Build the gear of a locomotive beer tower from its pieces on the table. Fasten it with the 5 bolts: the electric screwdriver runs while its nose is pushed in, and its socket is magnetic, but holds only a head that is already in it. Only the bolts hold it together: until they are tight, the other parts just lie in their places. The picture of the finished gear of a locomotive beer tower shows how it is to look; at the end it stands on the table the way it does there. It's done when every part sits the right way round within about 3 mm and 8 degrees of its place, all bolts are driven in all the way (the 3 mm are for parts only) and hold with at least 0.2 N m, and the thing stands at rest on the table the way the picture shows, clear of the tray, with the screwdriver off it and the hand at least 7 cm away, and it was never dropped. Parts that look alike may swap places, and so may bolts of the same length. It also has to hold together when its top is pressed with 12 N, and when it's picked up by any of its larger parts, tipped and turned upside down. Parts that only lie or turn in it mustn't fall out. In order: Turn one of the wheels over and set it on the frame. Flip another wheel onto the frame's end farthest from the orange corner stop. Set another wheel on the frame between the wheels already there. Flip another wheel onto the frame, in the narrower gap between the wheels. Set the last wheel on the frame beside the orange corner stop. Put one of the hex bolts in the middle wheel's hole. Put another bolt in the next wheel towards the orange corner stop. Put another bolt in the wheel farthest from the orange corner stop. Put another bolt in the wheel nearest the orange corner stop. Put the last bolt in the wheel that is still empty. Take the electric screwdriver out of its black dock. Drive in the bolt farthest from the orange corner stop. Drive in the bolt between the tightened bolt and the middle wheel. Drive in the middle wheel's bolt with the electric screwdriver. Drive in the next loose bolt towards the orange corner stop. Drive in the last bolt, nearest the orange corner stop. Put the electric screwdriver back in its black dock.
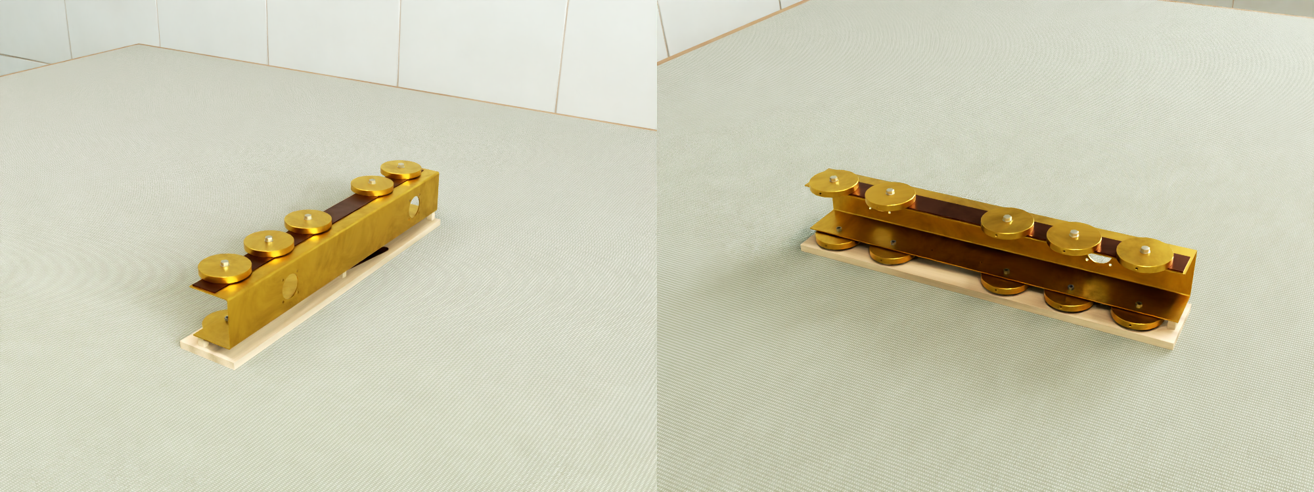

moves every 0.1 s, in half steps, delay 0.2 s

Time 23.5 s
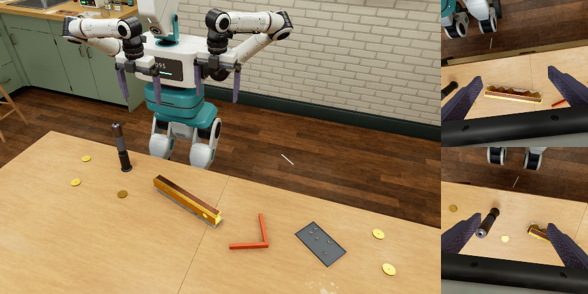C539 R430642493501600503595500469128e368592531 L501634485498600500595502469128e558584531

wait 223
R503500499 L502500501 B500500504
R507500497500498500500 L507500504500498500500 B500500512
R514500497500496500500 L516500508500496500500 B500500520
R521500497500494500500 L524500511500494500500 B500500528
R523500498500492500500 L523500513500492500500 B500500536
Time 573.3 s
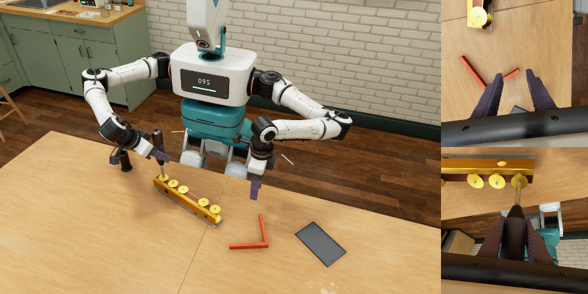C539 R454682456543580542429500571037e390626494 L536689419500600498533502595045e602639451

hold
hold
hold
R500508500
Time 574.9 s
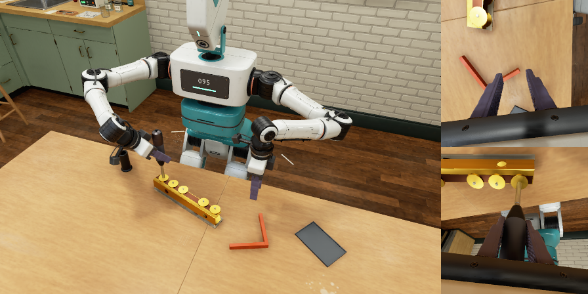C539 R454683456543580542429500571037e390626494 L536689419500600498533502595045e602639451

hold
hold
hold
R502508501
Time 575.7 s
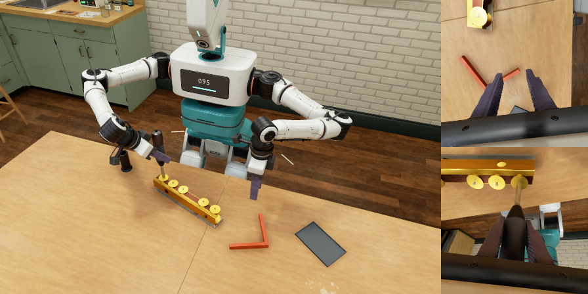C539 R454683456542580542429501570037e390626494 L536689419500600498533502595045e602639451

hold
hold
hold
hold
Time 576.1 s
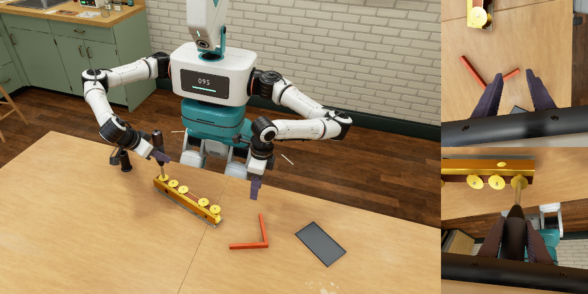C539 R454683456543580542429501571037e390626494 L536689419500600498533502595045e602639451

hold
hold
hold
hold
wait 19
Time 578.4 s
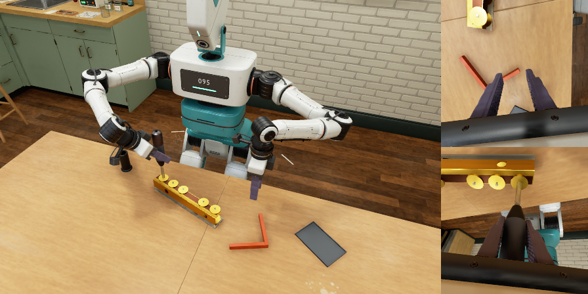C539 R454683456543580542429501571037e390626494 L536689419500600498533502595045e602639451

hold
hold
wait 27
R500502500
R501494498
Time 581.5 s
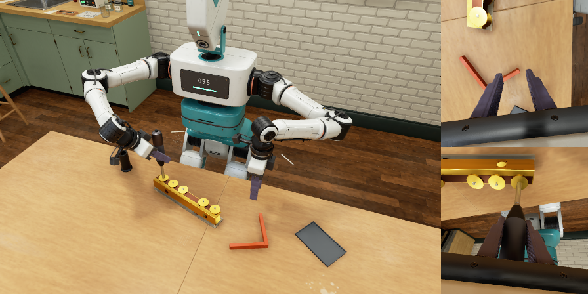C539 R454683456543580542429501571037e390626494 L536689419500600498533502595045e602639451

R500490500
R500488500
R500482500
R503478499500502500500
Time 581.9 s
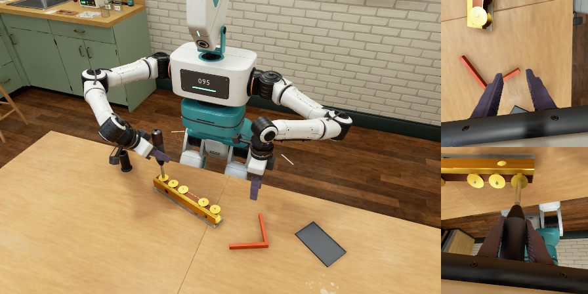C539 R454682456543580542429500571037e390626494 L536689419500600498533502595045e602640451

R508482498499512502500
R515486496498524503500
R524488492497536505500
R528492490497546505500
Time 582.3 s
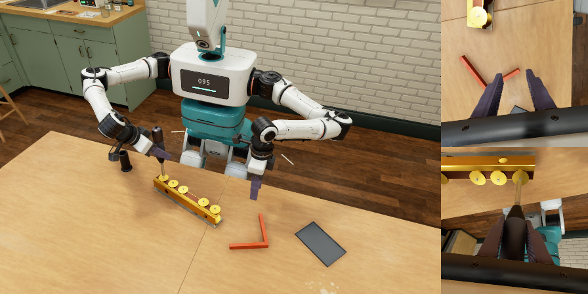C539 R455678455545581539434500575037e388624496 L536689419500600498533502595045e602639451

R529494486498554503500
R527496484497556501500
R524496482498556499500
R519494482499554494500
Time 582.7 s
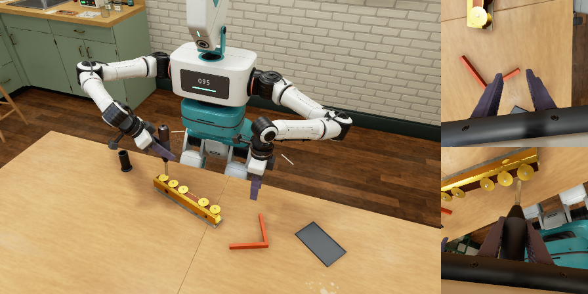C539 R461677453552583519466500594037e382620503 L536689419500600498533502595045e602639451

R514496483500546493500
R510498485500538493500
R507502490501526496500
R503502495499516497500
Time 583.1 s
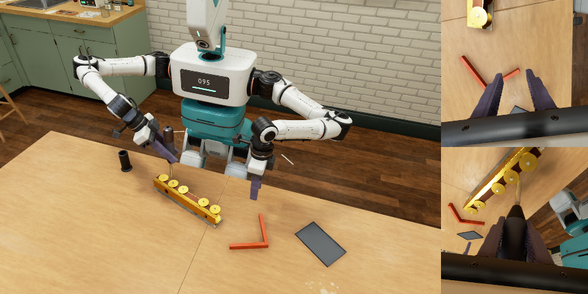C539 R465677449558581498503501600037e377619510 L536689419500600498533502595045e602639451

R501500498501508498500
hold
R500498500500500500500
hold
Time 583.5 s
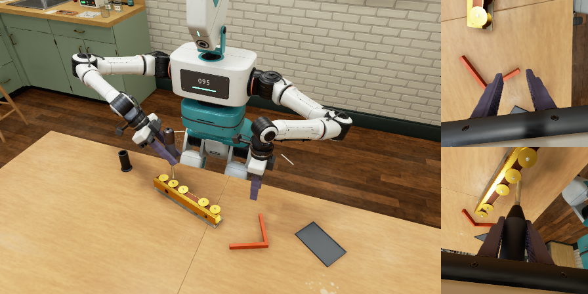C539 R466678448559580491514500599037e376619511 L536689419500600498533502595045e602639451

hold
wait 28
R499498497
R498498492e503492495
R499498490
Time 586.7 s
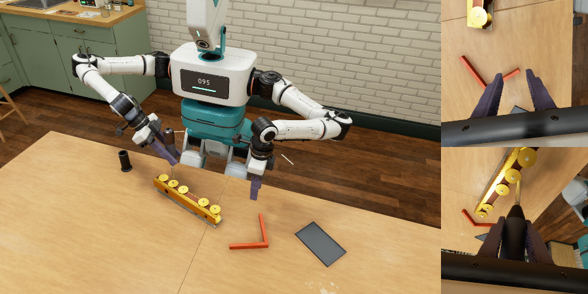C539 R466678448559580491514500599037e376619511 L536689419500600498533502595045e602639451

R499500490
R498502489
R497500491
R497500493
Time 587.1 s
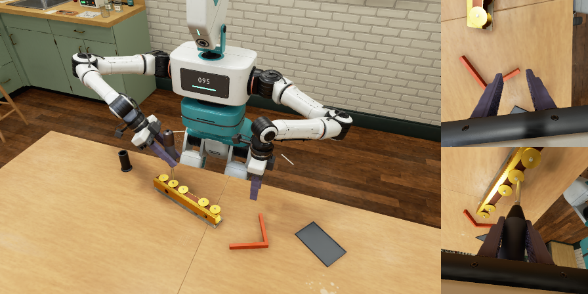C539 R465678445559580491514500599037e377618510 L536689419500600498533502595045e602639451

R499502494
R499504497
hold
R500500500
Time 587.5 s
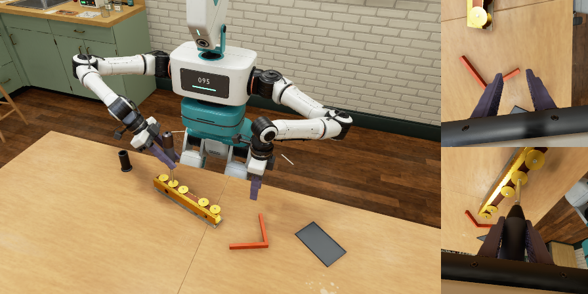C539 R465679444559580491514500599037e378619509 L536689419500600498533502595045e602639451

R500500500
hold
R499500502
hold
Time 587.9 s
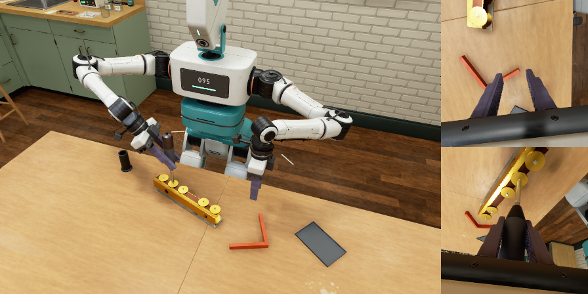C539 R465680444559580491514500599037e378619509 L536689419500600498533502595045e602639451

hold
R500498500
R500500500
hold
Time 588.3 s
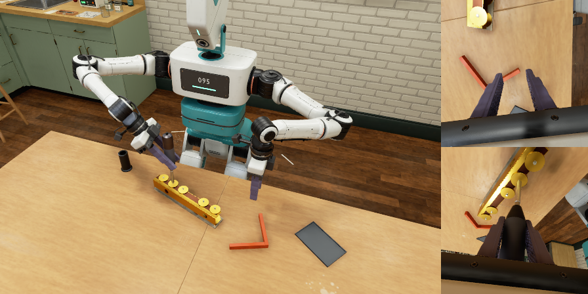C539 R465680444559580491514500599037e377619509 L536689419500600498533502595045e602639451

hold
hold
hold
hold
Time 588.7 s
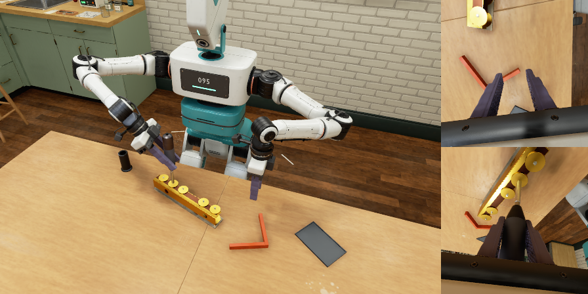C539 R465681444559580491514500599037e377619509 L536689419500600498533502595045e602639451

hold
hold
hold
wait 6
R500498500
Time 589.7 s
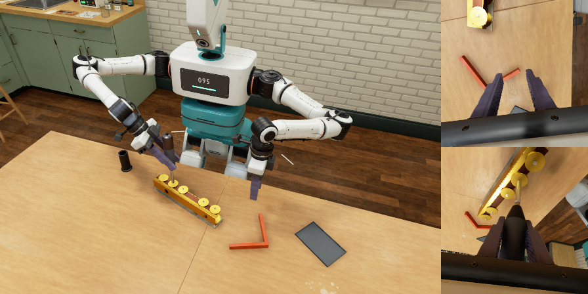C539 R465681444559580491514500599037e377619509 L536689419500600498533502595045e602639451

hold
hold
R500500500
hold
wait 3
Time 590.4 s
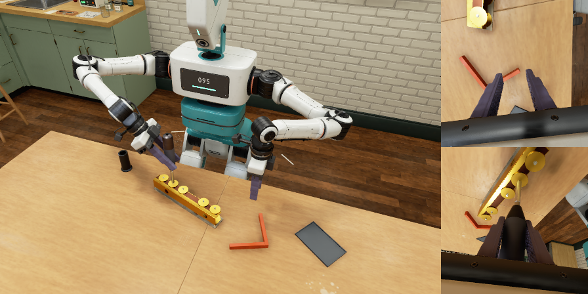C539 R465681444559580491514500599037e378619509 L536689419500600498533502595045e602639451

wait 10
R500498500
R500496500
hold
R498496499
hold
R499498497
hold
R500500500
hold
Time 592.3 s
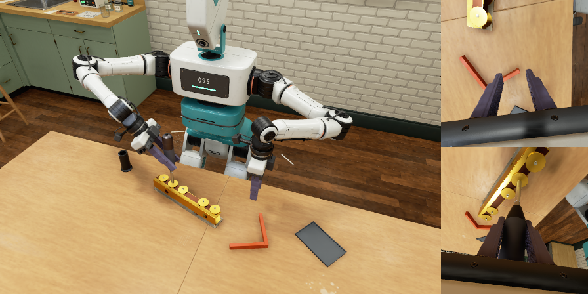C539 R465681444559580492514500599037e378619508 L536689419500600498533502595045e602639451

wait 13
R500500500
R500502500
R500506500
R500510500
R500510500
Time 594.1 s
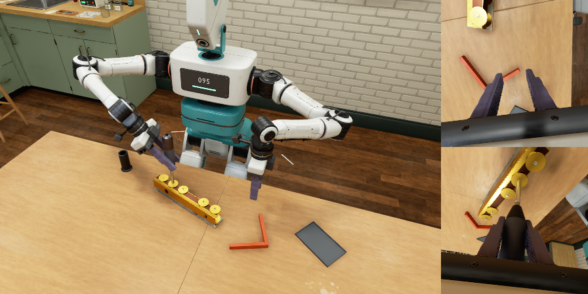C539 R465681444559580491514500599037e378620509 L536689419500600498533502595045e602639451

R500508500
R500508500
hold
hold
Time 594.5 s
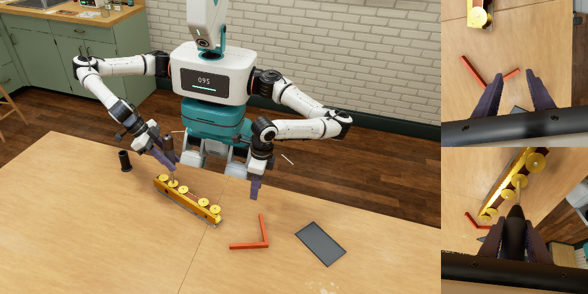C539 R465681444559580491514500599037e378620508 L536689419500600498533502595045e602639451

R500508500
hold
hold
hold
